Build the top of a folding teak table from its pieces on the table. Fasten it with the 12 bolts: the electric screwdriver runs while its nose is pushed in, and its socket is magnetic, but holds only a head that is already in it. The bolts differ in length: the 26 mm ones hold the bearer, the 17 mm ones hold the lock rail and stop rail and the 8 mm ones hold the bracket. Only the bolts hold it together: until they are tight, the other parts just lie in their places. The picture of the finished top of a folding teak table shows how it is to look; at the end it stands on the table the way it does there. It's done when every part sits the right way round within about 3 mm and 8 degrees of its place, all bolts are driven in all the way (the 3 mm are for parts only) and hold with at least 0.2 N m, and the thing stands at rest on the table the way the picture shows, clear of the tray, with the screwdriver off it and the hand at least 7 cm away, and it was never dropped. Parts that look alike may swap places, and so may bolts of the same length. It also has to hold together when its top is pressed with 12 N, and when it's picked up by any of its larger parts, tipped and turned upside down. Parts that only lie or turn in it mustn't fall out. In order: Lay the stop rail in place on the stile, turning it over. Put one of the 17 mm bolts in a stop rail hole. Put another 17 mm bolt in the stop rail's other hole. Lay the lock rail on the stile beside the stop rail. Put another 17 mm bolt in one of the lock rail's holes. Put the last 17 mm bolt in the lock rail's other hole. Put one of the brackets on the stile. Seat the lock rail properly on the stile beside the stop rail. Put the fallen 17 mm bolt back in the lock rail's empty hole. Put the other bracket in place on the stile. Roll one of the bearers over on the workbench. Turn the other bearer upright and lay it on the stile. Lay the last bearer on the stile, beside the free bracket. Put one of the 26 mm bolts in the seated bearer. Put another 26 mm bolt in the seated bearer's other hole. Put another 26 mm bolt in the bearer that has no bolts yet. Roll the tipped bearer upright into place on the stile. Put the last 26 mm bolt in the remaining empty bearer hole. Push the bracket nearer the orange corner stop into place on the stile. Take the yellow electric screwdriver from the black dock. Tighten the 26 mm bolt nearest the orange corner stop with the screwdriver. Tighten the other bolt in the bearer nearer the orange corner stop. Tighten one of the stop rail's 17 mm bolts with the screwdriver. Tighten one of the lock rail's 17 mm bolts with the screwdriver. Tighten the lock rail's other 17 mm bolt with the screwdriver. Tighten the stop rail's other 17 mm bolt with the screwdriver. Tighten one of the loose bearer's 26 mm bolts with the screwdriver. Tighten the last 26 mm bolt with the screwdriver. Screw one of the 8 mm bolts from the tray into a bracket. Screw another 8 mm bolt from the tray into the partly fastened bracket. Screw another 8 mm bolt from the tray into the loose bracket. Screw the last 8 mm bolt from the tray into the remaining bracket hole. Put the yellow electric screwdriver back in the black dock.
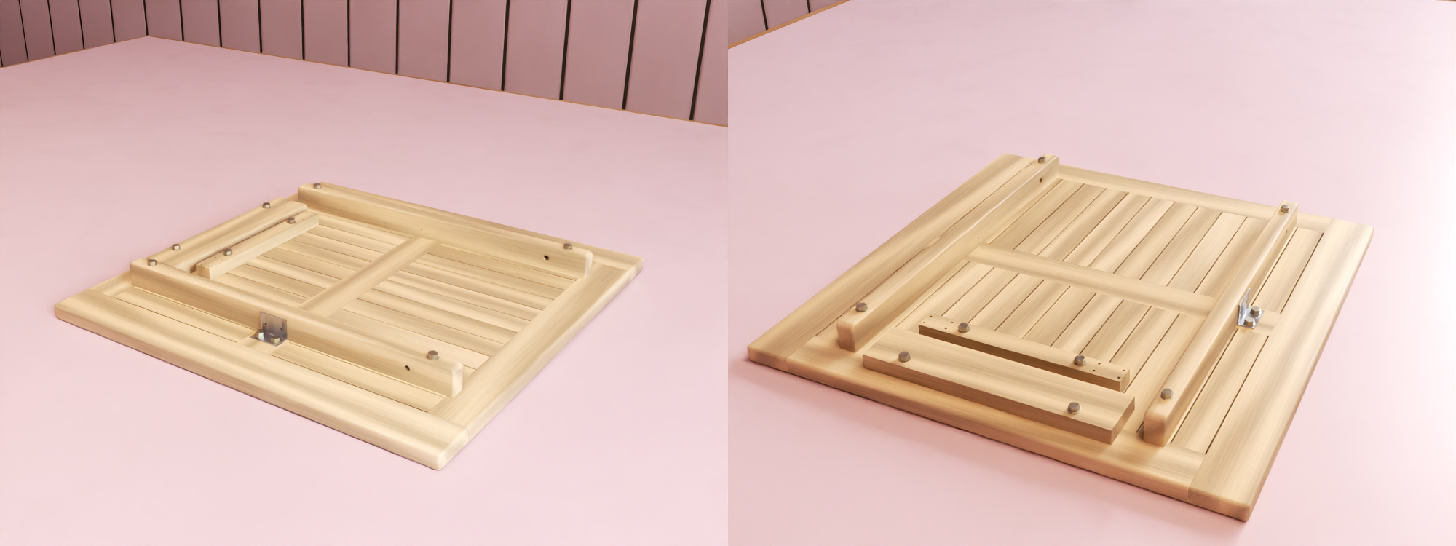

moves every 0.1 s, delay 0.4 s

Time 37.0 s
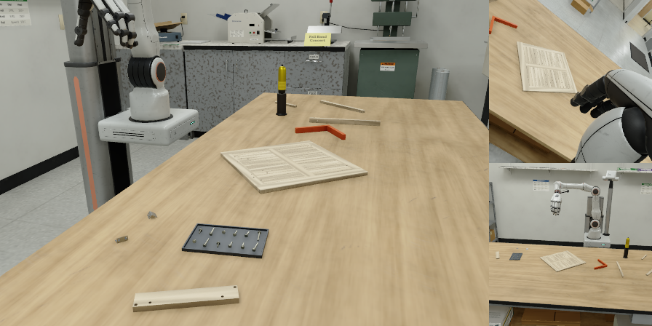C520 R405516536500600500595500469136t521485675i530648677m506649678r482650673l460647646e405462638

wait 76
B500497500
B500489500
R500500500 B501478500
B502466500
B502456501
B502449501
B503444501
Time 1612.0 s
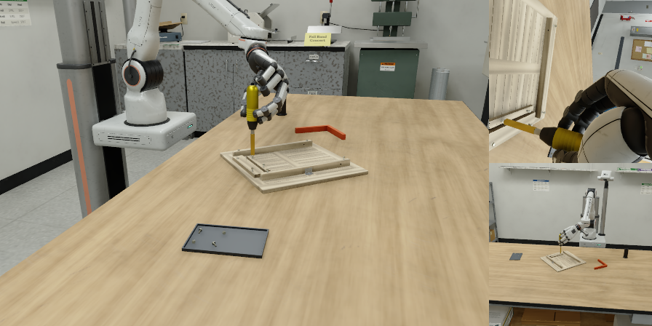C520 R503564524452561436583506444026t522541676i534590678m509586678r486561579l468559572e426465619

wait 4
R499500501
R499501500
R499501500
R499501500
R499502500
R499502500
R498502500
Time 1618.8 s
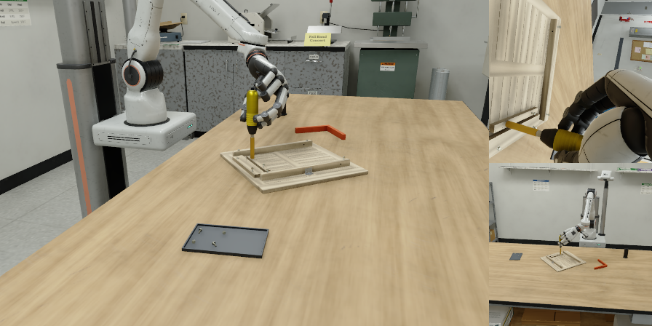C520 R503568523453561436583506444024t519541677i534588677m509584677r486561580l469559572e427465618

hold
hold
hold
hold
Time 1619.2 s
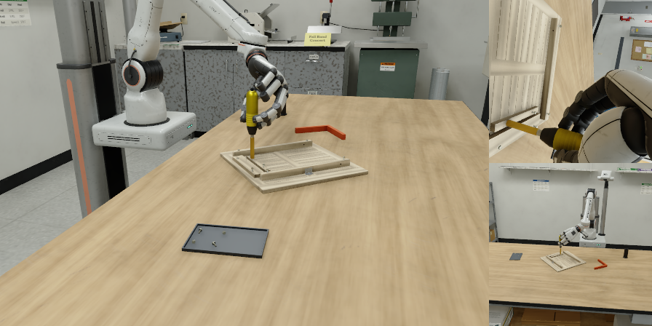C520 R503568523453561436583506444024t521542677i534589678m509584677r486561580l469559572e427465618

hold
hold
hold
hold
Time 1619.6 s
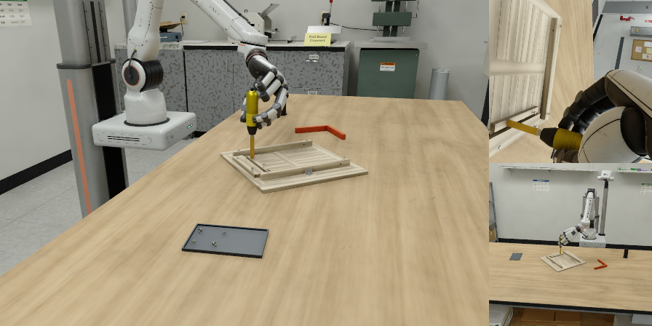C520 R503568523452561436583506444024t521542677i534589678m509584678r486561580l469559572e427465618

hold
Rt507538486
hold
hold
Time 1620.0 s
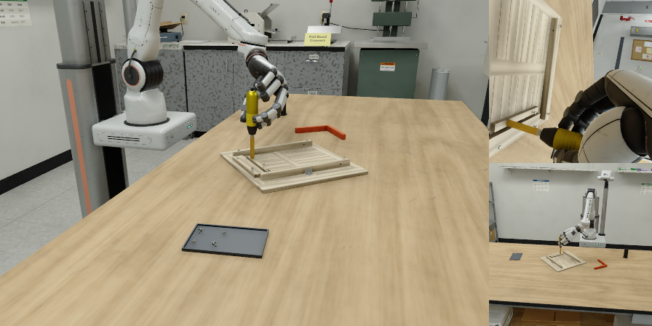C520 R503568523452561436583506444024t521542677i534589678m509584678r486561580l469559572e428465618

hold
hold
hold
Rt506535488i498484495m499486494
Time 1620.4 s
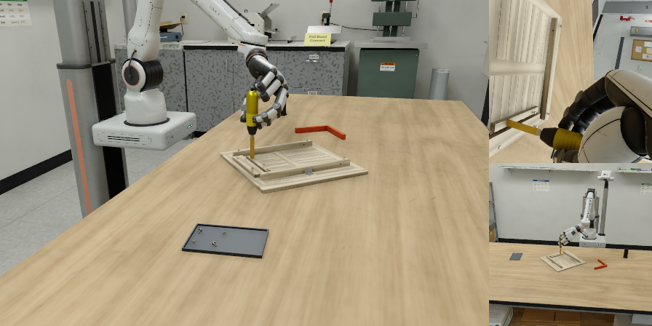C520 R503568523452560436583506444024t521542677i534589678m509584678r486561580l469559572e428465618

R499501500t506528491i498487496m499489495
R499499500t505524493i499489497m499491496
R503501497503500504500t505521494i499491498m499492497
R507502494505500508500t505519495i499492498m499493497
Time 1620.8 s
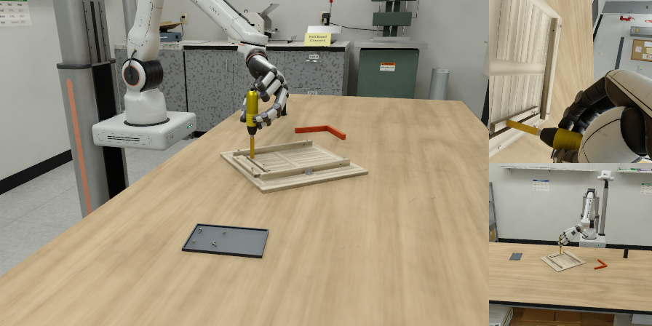C520 R503568523452560436583506444024t521542677i534589678m509584678r486561580l469559572e428465618

R511503491507501510500t504517496m500494498
R512504490508501512500t505516496i498493498m500495498
R514505491509500513500t503515496
R513506492509500512500i499493498
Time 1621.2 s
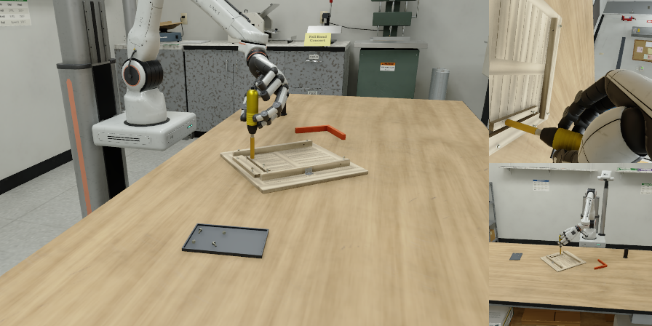C520 R503567523451560437583509444024t522542677i534589678m509585678r486561580l469559572e428466617

R510506493507500510500t503514497m500495498
R507505494506500507500
R504502497503500504500t503513497
R500499499m500496498
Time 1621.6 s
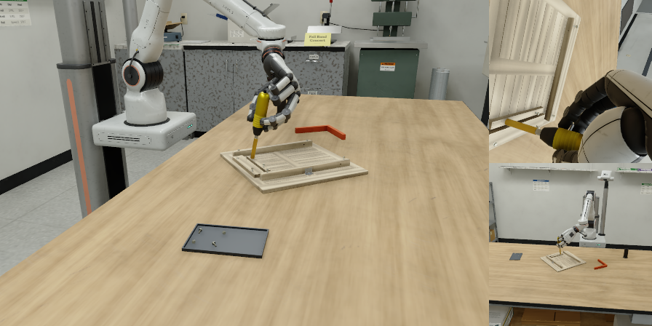C520 R509568519440558444579530446025t522541677i534590678m508585678r486561580l469559572e438470612

R499496500i499494499
R499493500500500499500
R498488501498500497500
R495484504496500494500t501512497i498492498
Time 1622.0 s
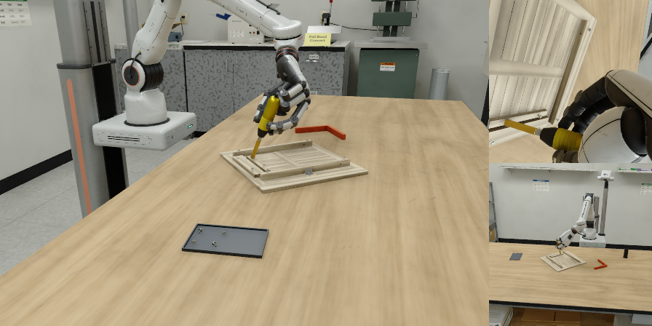C520 R512569517433555449574543449025t522541677i534590678m509585678r486561580l469559572e446475607

R491483507494500491500t500512497
R490485507494500491500
R493491504497500495500
Rt499511497
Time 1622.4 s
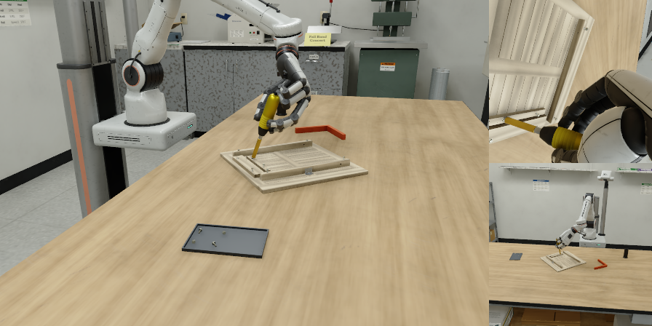C520 R512567517434555449575541448025t524542677i535591679m509585678r486561580l469559572e444474608

R500500500500500500500
hold
hold
Ri499492498
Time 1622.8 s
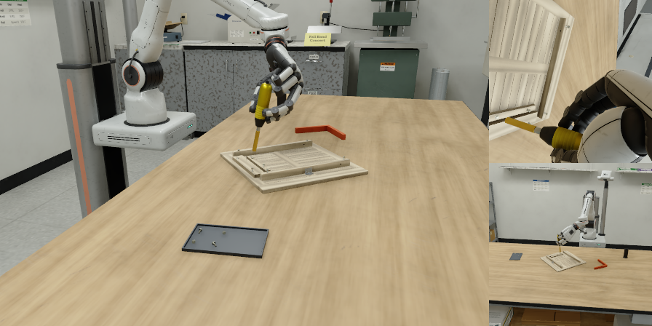C520 R509561519441558444579529446025t524542677i534591679m509585678r486561580l469559572e436469613

hold
Rt499511497
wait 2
Rt498512497
hold
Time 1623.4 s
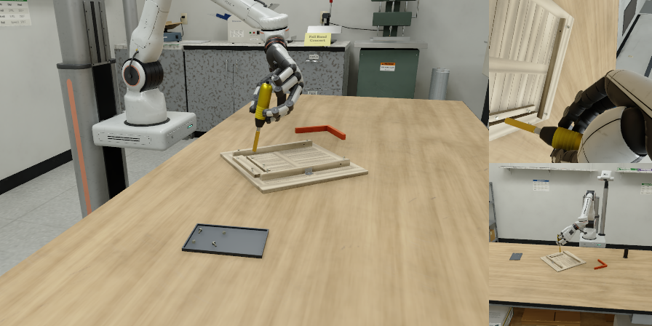C520 R509562519441558444579529446025t523542677i534591679m509585678r486561580l469559572e436469613

hold
hold
hold
hold
hold
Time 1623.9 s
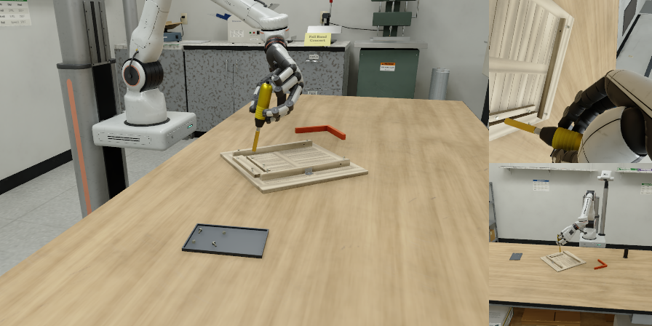C520 R509562519441558444579529446025t523541677i534591679m509585678r486561579l469559572e436469613

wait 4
Rt498511498
hold
hold
hold
Rt499512497
hold
hold
hold
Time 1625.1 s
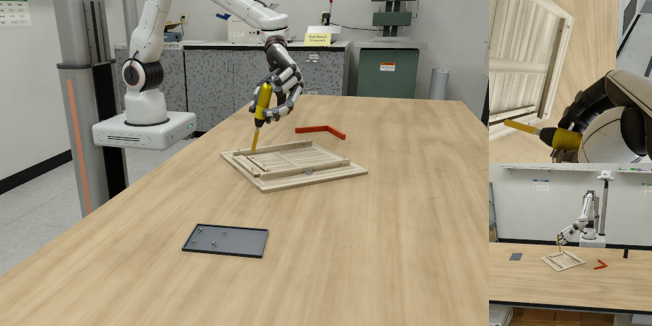C520 R509562519441558444579529446026t522541677i534590679m509585678r486561580l469559572e436469613

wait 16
R499498495498500497500
R499498482495501492500
R498499473492502488500
R498500470491501486500
R499500476493500489500
R499499488496500494500
hold
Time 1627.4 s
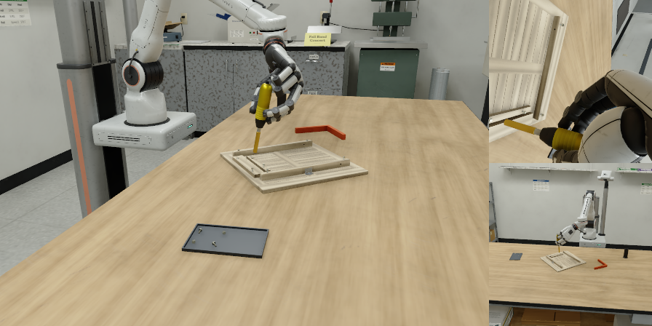C520 R509562515444559442580522445025t522541677i534590679m509585678r486561580l469559572e435469612

hold
hold
hold
hold
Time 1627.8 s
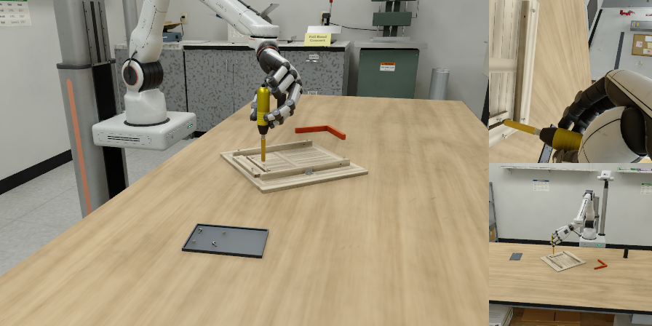C520 R509563505452562438581505442025t522541677i534590679m509585678r486561580l469559572e434469610

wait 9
R500499501t501512497m500495498
R500502502501502500500
R500504502501503500500
hold
hold
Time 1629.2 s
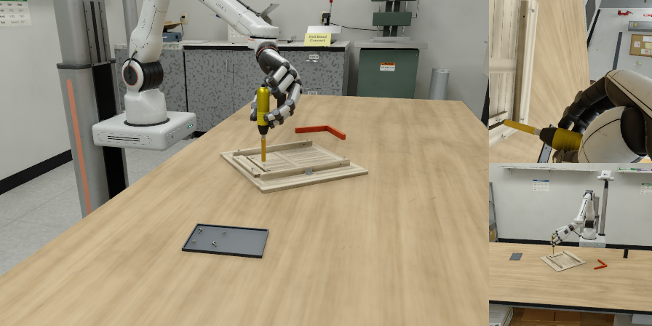C520 R510562505452561437581505442025t522541677i534590679m509585678r486561580l469559572e434469611

hold
hold
hold
hold
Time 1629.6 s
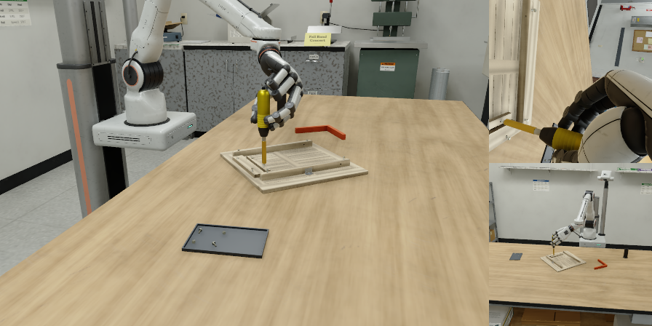C520 R510564506450562439580505440025t522541677i534590679m509585678r486561580l469559572e436470610

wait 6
R498498501
R498499501
R498500501
R499501501
R499501501
R499501500
R499501500
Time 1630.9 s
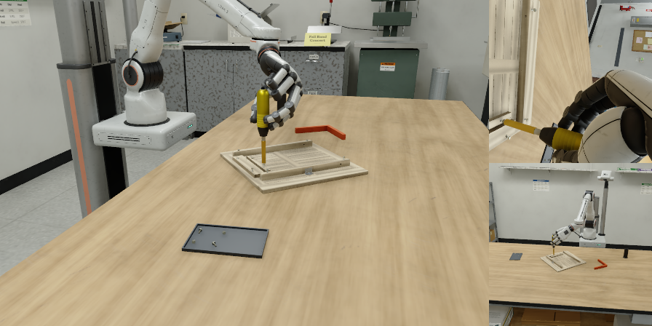C520 R509564506450562439580505440025t522541677i534590679m509585678r486561580l469559572e436469610

R499501501
R499501501
hold
hold
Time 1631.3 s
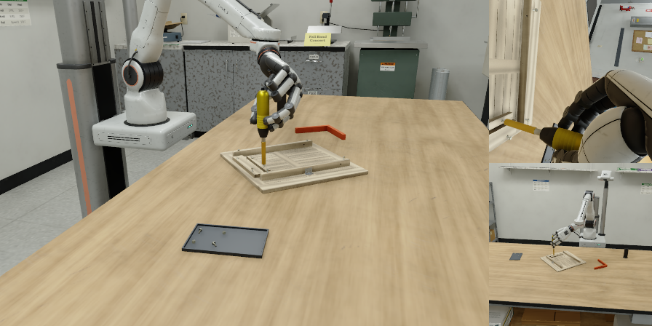C520 R509565506450562439580505440025t522541677i534590679m509585678r486561580l469559572e436470610

hold
Rt501516496i498492498m500493497l500500501
R498502501t502527492i498487496m499488495r500499502l501500502
R498503501t503538486i497481493m499483492r500499501l501500501
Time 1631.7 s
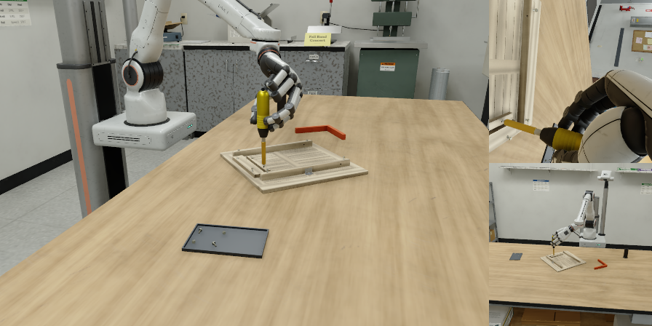C520 R510565506450562439580505440025t522541677i534590679m509585678r486561580l469559572e436470610

R499503500
R499503500t504538486i497480494m499483492r500500499l500500499
R499503501
R499502501
